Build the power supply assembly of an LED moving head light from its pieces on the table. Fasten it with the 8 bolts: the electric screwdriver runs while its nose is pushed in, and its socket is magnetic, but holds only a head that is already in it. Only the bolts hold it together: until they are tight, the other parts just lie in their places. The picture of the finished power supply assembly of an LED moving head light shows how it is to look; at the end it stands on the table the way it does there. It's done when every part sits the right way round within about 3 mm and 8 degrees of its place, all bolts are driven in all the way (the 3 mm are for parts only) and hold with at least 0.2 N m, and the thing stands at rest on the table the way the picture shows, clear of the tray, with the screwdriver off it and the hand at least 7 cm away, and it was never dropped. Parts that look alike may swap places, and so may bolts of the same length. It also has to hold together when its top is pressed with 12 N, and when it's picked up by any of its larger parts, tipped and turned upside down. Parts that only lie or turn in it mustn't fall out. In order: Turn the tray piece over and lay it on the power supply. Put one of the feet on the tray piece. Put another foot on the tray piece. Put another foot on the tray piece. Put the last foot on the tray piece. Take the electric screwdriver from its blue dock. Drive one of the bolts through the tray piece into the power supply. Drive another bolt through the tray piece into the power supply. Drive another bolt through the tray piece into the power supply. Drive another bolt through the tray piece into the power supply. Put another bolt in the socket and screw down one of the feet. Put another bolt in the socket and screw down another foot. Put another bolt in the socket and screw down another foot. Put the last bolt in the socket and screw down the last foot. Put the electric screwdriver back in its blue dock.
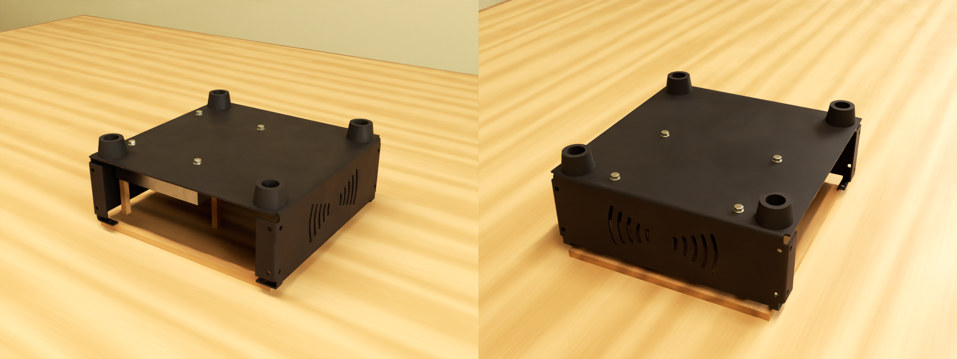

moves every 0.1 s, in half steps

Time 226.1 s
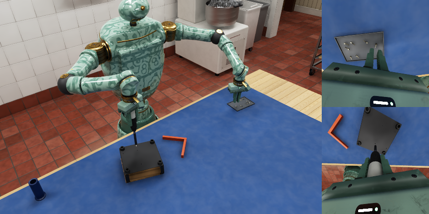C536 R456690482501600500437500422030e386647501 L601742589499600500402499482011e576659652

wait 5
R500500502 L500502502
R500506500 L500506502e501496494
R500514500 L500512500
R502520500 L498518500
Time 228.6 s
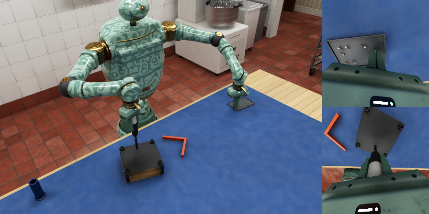C536 R456698481501600499437500422030e386651501 L601750589499600500402499482002e576662649

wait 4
R500502502
R500506502
R500510500
R500510500
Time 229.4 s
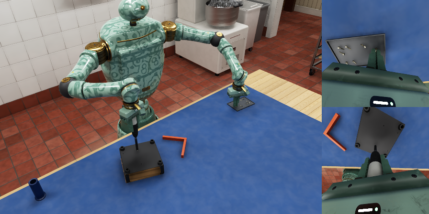C536 R456699481501600499437500422030e387652501 L601750589499600500402499482002e576662649

R498512502
hold
hold
R500508500502500502500
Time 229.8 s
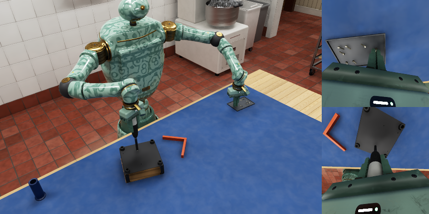C536 R456700481501600499437500422030e386652501 L601750589499600500402499482002e576662649

hold
R498510502
R498510502
hold
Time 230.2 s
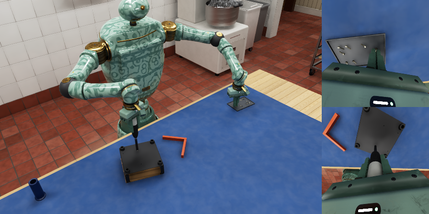C536 R456700481500600499437500422030e387652501 L601750589499600500402499482002e576662649

hold
R498510502
hold
R498510502
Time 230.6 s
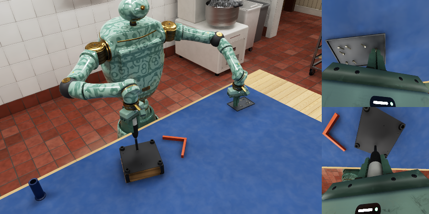C536 R456700481500600499437500422030e387652501 L601750589499600500402499482002e576662649

hold
hold
R498512502
hold
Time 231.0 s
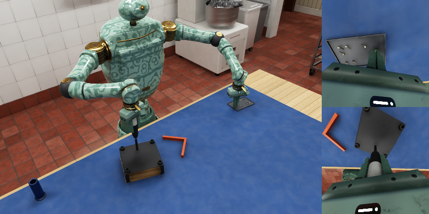C536 R456700481500600499437500422030e387652501 L601750589499600500402499482002e576662649

hold
R498510500
hold
hold
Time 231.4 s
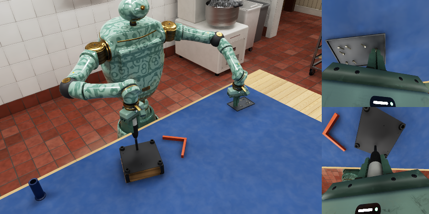C536 R456700481500600499437500422030e387652501 L601750589499600500402499482002e576662649

R498510502
hold
R498512502
hold
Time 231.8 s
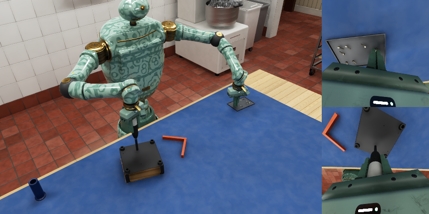C536 R456700481500600499437500422030e387652501 L601750589499600500402499482002e576662649

hold
hold
hold
hold
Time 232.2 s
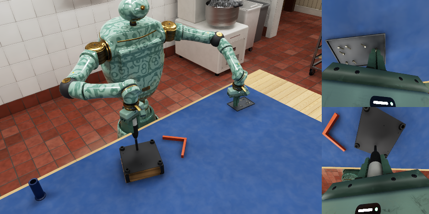C536 R456701481500600499437500422030e387652501 L601750589499600500402499482002e576662649

hold
hold
hold
hold
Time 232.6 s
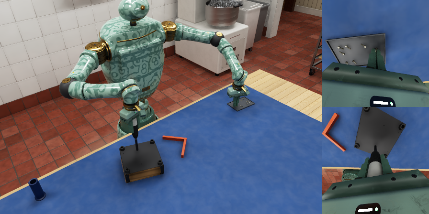C536 R456701481500600499437500422030e387653501 L601750589499600500402499482002e576662649

hold
hold
R498512502
hold
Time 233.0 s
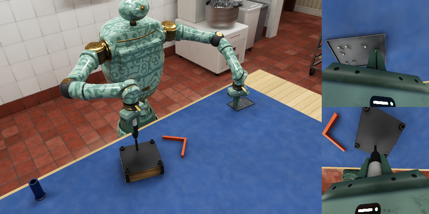C536 R456701481500600499437500422030e387653501 L601750589499600500402499482002e576662649

hold
R498510500
hold
hold
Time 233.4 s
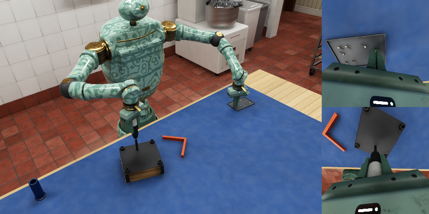C536 R456701481500600499437500422030e387653501 L601750589499600500402499482002e576662649

R498510502
hold
R498512502
hold
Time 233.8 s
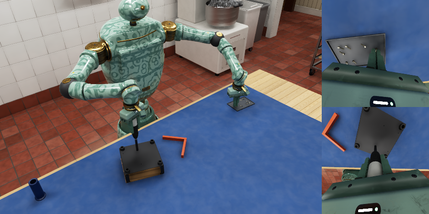C536 R456701481500600499437500422030e387653501 L601750589499600500402499482002e576662649

hold
hold
R498510502
hold
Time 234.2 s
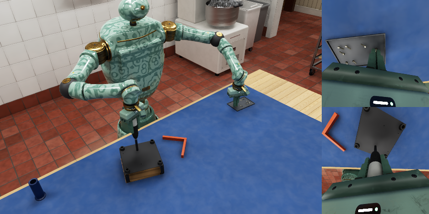C536 R456701481500600499437500422030e387653501 L601750589499600500402499482002e576662649

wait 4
R498512502
hold
hold
R498510500
hold
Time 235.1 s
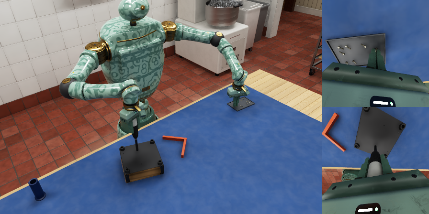C536 R456701481500600499437500422030e387653501 L601750589499600500402499482002e576662649

hold
hold
hold
Re504538502
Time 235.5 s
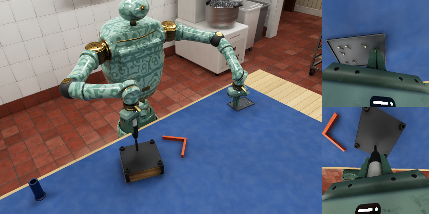C536 R456701481500600499437500422030e387653501 L601750589499600500402499482002e576662649

hold
R498512502
hold
hold
